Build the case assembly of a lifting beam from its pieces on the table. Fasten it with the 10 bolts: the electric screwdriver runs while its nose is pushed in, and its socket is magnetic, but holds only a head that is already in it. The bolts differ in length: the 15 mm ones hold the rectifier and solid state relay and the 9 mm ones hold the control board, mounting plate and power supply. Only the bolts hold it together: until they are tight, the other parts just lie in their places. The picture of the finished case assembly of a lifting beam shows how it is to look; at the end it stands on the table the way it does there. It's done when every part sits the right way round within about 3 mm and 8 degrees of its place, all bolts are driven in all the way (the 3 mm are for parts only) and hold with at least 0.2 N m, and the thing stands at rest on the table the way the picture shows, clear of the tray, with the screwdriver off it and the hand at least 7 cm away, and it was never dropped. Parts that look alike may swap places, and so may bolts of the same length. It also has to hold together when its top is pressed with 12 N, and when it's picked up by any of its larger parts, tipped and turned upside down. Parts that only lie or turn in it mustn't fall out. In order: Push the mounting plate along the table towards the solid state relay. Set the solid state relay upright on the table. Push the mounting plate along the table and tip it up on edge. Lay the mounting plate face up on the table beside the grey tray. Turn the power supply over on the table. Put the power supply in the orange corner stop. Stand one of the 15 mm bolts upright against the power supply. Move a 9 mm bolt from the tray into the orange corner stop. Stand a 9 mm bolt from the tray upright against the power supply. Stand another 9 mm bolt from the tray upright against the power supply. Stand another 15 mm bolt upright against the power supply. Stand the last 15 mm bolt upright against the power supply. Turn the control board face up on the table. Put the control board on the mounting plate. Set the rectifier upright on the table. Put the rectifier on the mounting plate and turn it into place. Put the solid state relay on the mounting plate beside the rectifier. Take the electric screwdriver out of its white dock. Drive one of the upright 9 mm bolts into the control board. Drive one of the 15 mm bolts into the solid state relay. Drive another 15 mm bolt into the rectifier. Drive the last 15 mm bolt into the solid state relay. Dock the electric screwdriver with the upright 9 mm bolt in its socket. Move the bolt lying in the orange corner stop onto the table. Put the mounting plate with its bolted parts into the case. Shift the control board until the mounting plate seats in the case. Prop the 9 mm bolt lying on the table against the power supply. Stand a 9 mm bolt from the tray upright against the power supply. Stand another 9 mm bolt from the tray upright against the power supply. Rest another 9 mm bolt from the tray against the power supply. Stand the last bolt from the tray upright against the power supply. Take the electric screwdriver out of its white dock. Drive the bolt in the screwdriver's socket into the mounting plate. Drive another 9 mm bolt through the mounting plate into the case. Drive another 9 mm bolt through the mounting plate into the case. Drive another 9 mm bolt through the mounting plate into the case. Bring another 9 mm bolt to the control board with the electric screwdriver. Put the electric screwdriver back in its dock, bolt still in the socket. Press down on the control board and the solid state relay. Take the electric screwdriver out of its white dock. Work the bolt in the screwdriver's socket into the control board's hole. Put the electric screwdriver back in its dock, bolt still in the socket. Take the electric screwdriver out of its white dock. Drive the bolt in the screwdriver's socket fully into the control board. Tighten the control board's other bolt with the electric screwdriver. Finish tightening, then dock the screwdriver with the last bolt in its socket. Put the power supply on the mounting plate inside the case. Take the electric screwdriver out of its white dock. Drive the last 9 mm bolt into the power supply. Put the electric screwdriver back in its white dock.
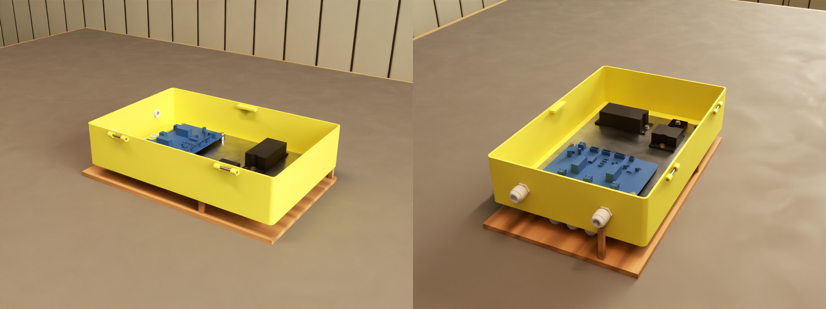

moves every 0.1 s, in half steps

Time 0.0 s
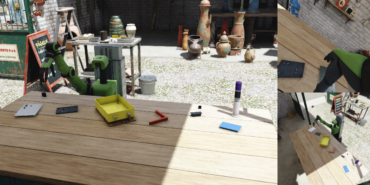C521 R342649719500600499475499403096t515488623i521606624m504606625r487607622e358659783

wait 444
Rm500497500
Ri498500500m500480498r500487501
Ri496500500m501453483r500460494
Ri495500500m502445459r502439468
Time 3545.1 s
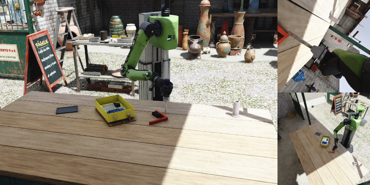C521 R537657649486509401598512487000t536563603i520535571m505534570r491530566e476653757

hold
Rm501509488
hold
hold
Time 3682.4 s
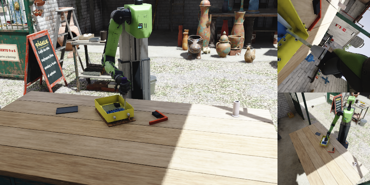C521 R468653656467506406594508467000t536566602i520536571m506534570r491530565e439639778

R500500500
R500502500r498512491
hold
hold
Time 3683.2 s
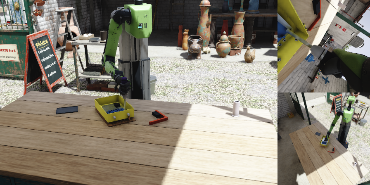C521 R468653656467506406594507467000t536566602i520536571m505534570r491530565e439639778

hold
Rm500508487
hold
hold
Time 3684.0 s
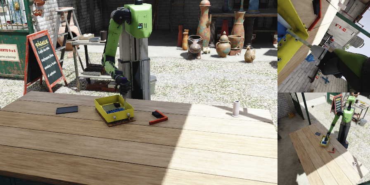C521 R468653656467506406594507467000t536566602i520536571m506534570r491530565e439639778

hold
hold
hold
hold
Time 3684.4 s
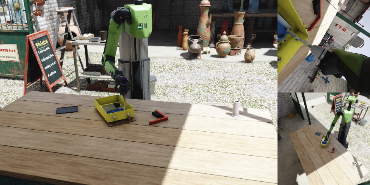C521 R468653656467506406594507467000t536566602i520536571m506534570r491530565e439639778

hold
hold
hold
Rr499512491
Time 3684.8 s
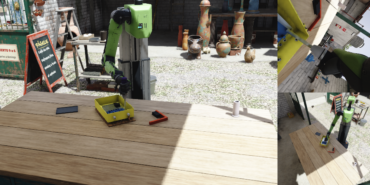C521 R468653656467506406594507467000t536566602i520536571m506534570r491530565e439639778

hold
Ri503508481
Rt498507496m500508487
Rr498511490
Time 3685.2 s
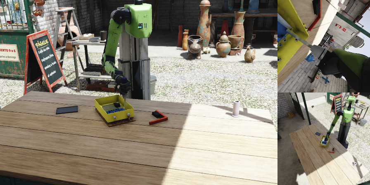C521 R468653656467506406594507467000t536565602i520536571m506534570r491531565e439639778

hold
hold
hold
Ri502509481
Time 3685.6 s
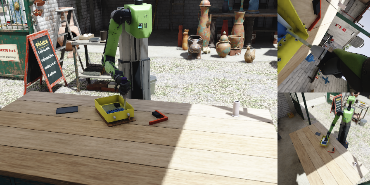C521 R468653656467506406594507467000t536565602i520536571m506534570r491530565e439639778

R500498500
R500496500
R501494502
R503490501r499512491
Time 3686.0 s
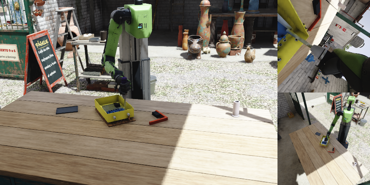C521 R468653656467507406594508467000t536565602i520536571m506534570r491530565e438639778

R503486501
R501482502500500500500
hold
hold
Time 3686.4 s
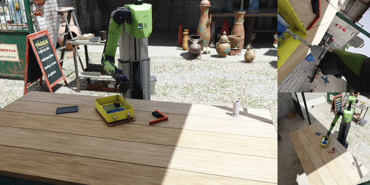C521 R468651656467506406594508467000t536565602i520536571m506534570r491531565e438639778

R501498502
hold
Rt497508495
hold
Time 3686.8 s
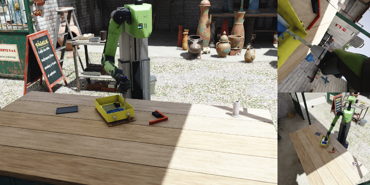C521 R468651656467506406594508467000t536565602i520536571m506534570r491531565e438639778

hold
Rr500511490
hold
Ri501509482
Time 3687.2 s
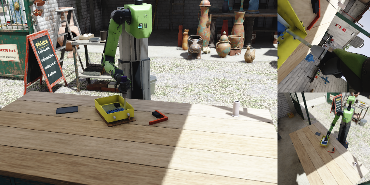C521 R468651656467506406594508467000t536565602i520536571m506534570r491530565e438639778

Rm499508487
hold
hold
Rr499511490
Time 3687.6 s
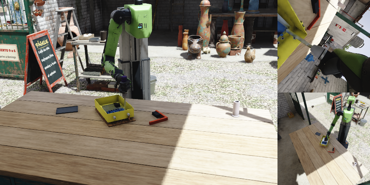C521 R468651656467506406594508467000t536565602i519536571m505534570r491530565e438639778

hold
Rm500508487
hold
Ri502509481
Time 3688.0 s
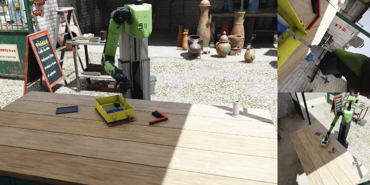C521 R468651656467506406594508467000t536565602i519536571m505534570r491530565e438639778

hold
hold
hold
Rm501508487
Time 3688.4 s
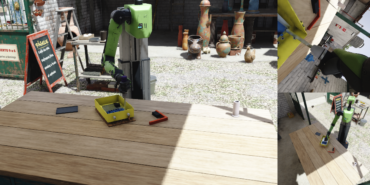C521 R468651656467506406594508467000t536565602i520536571m505534570r491530565e438639778

hold
Rt498507495r498511490
hold
hold
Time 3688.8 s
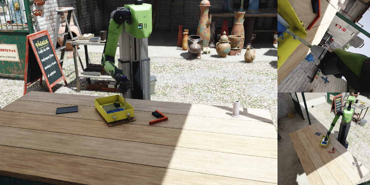C521 R468651656467506406594508467000t536566601i520536571m506534570r491530565e438639778

hold
hold
hold
Rt498507496
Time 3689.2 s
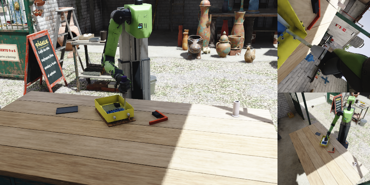C521 R468651656467506406594508467000t536566601i520536571m506534570r491530565e438639778

Rr499512491
Ri503509482m500508487
hold
hold
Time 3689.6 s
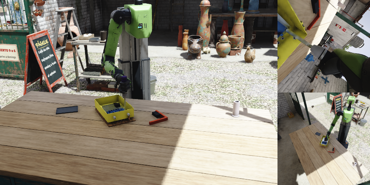C521 R468651656467506406594508467000t536565602i520536571m506534570r491531565e438639778

Rr499511490
hold
hold
Rt498507496
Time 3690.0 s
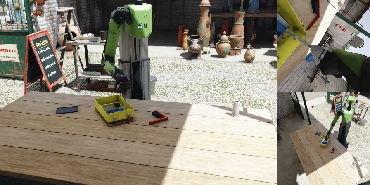C521 R468651656467506406594508467000t536565602i520536571m506534570r491530565e438639778

Ri502509482
hold
hold
hold
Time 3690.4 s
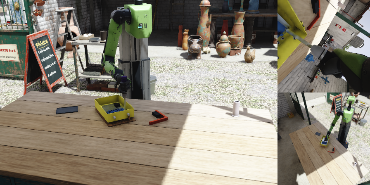C521 R468651656467506406594508467000t536565602i520536571m506534570r491530565e438639778

hold
Rm499508487
hold
Rr500512490
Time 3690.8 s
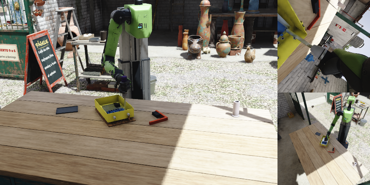C521 R468651656467506406594508467000t536565602i520536571m505534570r491530565e438639778

hold
hold
hold
Rm500508487
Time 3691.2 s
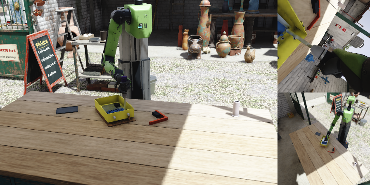C521 R468651656467506406594508467000t536565602i520536571m505534570r492530565e438639778

Ri501509481
Rr499511490
hold
hold
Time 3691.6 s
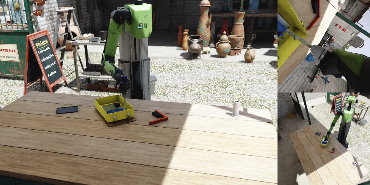C521 R468651656467506406594508467000t536565602i519536571m505534570r491530565e438639778

hold
hold
Rm501508487r498512490
hold
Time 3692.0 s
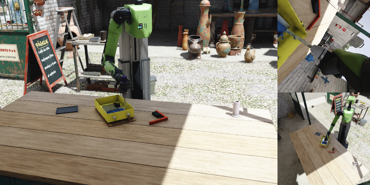C521 R468651656467506406594508467000t536565602i519536571m506534570r491530565e438639778

hold
Rt497507495i502509482
hold
hold
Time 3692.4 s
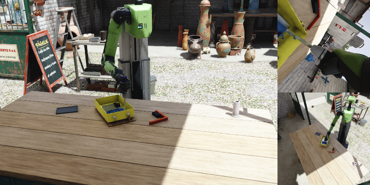C521 R468651656467506406594508467000t536566601i520536571m506534570r491530565e438639778

hold
hold
Rm500508487
Rt498506497r499512491
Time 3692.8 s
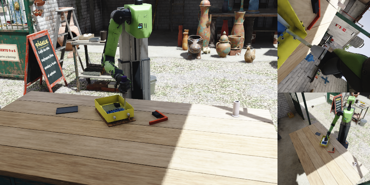C521 R468651656467506406594508467000t536566601i520536571m506534570r491530565e438639778

hold
hold
hold
hold
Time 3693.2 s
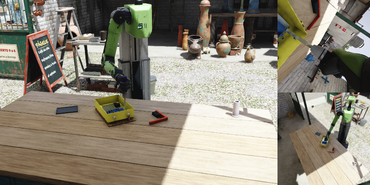C521 R468651656467506406594508467000t536565602i520536571m506534570r491531565e438639778

Rr499511490
hold
hold
hold
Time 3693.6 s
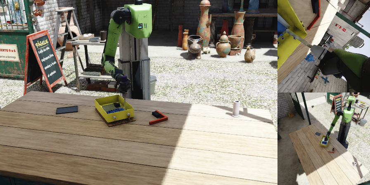C521 R468651656467506406594508467000t536565602i520536571m506534570r491530565e438639778

hold
hold
hold
R502494504
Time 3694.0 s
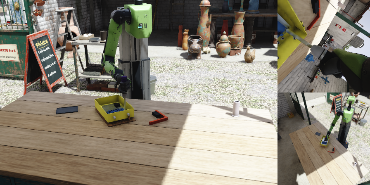C521 R468651656467506406594508467000t536565602i520536571m506534570r491530565e438639778

R502486504
R499472503
R499458503
R500444504m499508487
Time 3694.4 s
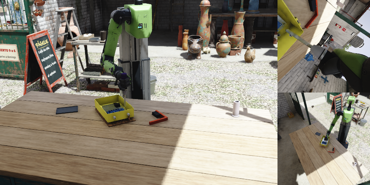C521 R468645656467506406594508467000t536565602i520536571m506534570r491530565e436638778

R501426502502502499500
R496412495502504499500
R486404484501508502500r500511490
R471408472502510504500
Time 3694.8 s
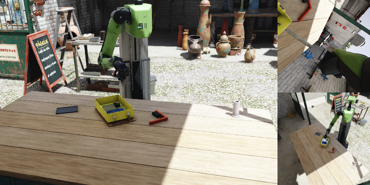C521 R466627654463506407593509464000t536565602i520536571m505534570r491530565e432635773

R460416457502514504500m500508487
R451428448502518504500
R442438443503518505500
R433444443503520505500
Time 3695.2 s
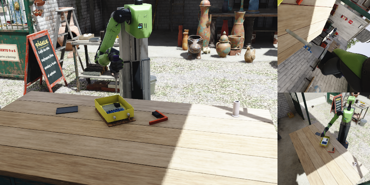C521 R454613643452505412587513453000t536565602i520536571m505534570r491530565e429629760

R427452444502520504500
R424458443502520504500i503509482m501508487
R423464446502518504500
R420468447501518502500r499512490
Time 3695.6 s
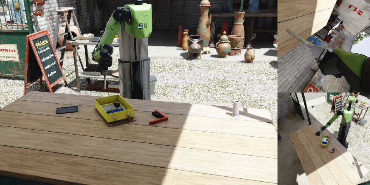C521 R438604631441504420580515442000t536565602i520536571m506534570r492530565e426621750

R417470451500518500500t498507495
R412472455500518500500
R409474461500518500500i502509482
R408478468501518497500
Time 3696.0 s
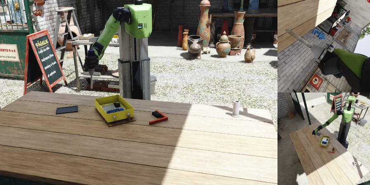C521 R418599622431503428572515432000t536566601i520536571m506534570r492530565e424612742

R404480475498518496500r498512490
R405482481498516496500m500508487
R405482485497516495500t498506497
R412486491497514495500
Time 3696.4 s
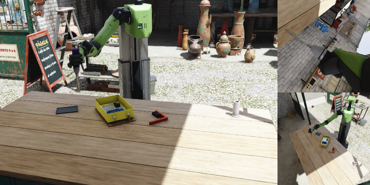C521 R398595617423505437563512424000t537565602i520536571m506534570r491530565e420604738

R421490497497514495500
R435492502499512494500
R449492504497508495500
R467496505498506496500m499509487r499512491
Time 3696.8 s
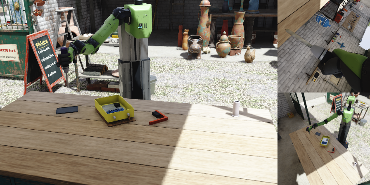C521 R384594617419506442558508419000t537565602i520536571m506534570r491530565e417599736

R486498502i501509482
hold
hold
Rt497506496
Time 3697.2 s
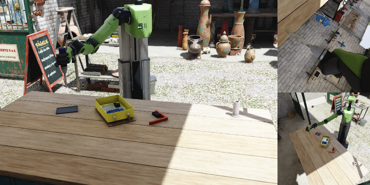C521 R383594617418506443557508419000t536565602i519536571m505535570r491531565e416599736

Rm500508487
B500500502
R514500498r499511490 B500500507
R530500488501496497500 B500500516
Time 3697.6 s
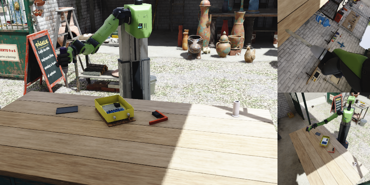C521 R386594616419506442559508420000t536565602i519536571m505534570r491530565e417599735

R550500479501494497500i502509482m501508487 B500500526
R563500475502492499500 B500500535
R568498475502492499500 B500500542
R565498478500492500500 B500500550
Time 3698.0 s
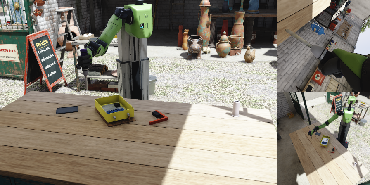C521 R421594601429506430571508430000t536565602i519536571m506534570r491530565e433599725

R562496482499492498500 B500500556
R560498487501492497500 B500500563
R558498492502492499500t498506497 B500500569
R556500496502494499500 B500500574
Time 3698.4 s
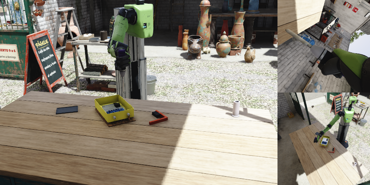C521 R476594590448506415585508448000t536565602i519536571m506534570r491530565e460599714

R550498498502494499500 B500500579
R543498502499494498500 B500500582
R536496505 B500500585
R528498507502496499500 B500500586
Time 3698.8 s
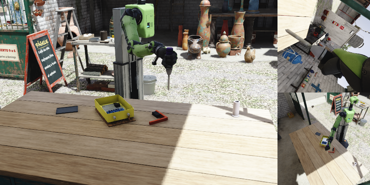C521 R540594593473506404596508473000t536565602i519536571m506534570r491530565e492599710

R521496508i503509482 B500500587
R515498508 B500500587
R508498507m500509487 B500500586
R503498505 B500500584
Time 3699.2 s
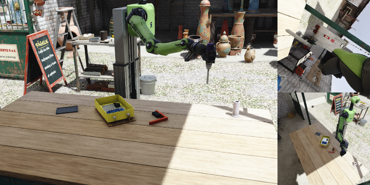C521 R598594613498507400600508499000t536565602i520536571m506534570r491530565e523598713

R495498503t498502499 B500500582
R486498498t498501499 B500500578
R480498494500502500500t498501499i502509482 B500500573
R474498488502504499500 B500500568
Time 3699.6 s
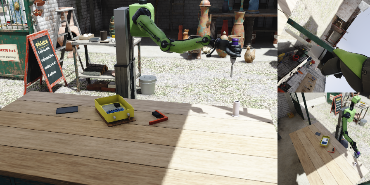C521 R640594639519506402598508519000t536564603i520535571m506534570r491530565e546599721

R470498483502504499500 B500500562
R467498478502506499500 B500500556
R463498473501506502500 B500500548
R459498469501506502500 B500500540
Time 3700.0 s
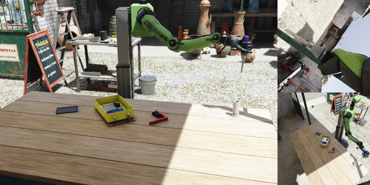C521 R661594657530506405595508530000t536564602i520535571m506534570r491530565e559599728

R456500463500508500500 B500500532
R454498460502508499500 B500500523
R452498459502508499500m499509487 B500500515
R452498459502508499500
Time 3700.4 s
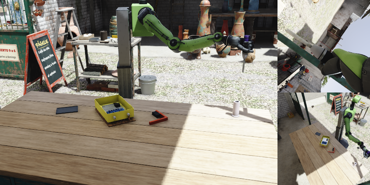C521 R662594658530506405595508531000t536564602i520535571m505534570r491530565e560599727

R453500460501508502500
R460498468501506502500
R475500481503504501500
R488498493502502499500i501509482m500509487
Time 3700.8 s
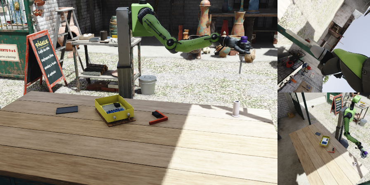C521 R655594651526506404596508527000t536564602i520535571m505534570r491530565e555599723

hold
hold
hold
Ri502509483
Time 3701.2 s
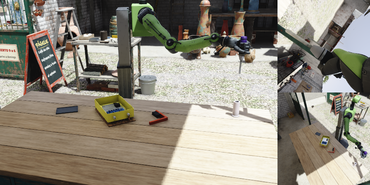C521 R654594651526506404596508527000t536564603i519535571m505534570r491530565e554599722

Rt498503499m501509488
R499496503
Rt497503498
R496498500t497504498
